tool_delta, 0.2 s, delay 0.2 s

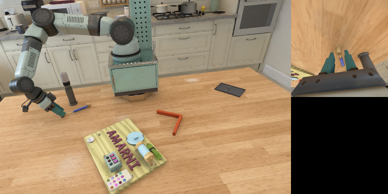R -477 540 740, 39 88 27, -56 -1 83, 32. Camera 575, -4 54 84, 100 7 0

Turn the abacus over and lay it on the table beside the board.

R504499509500500500500
